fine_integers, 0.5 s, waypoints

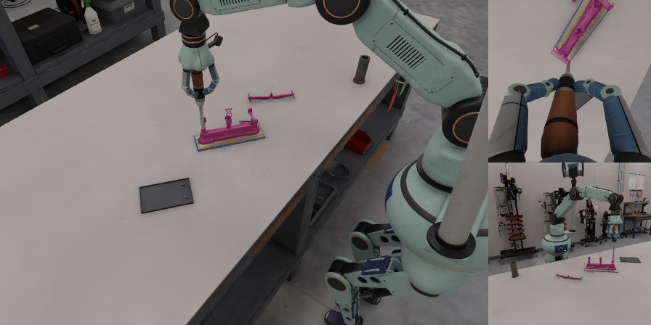R 603 183 229, 2 -1 -100, -86 51 -2, 22, tips 0 -26 145, 14 6 143, -14 7 143. Base. Camera -13 787 836, 42 -55 -73, -80 -60 -1
60278,18274,22865,-15550,27167,-248,2189,0,-2600,14526,1403,649,14318,-1384,669,14348,0,0,0

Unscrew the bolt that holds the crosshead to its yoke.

60188,18308,24988,-12715,28558,-258,734,100,402,12825,-988,-1352,12227,702,-1056,12646,0,0,0
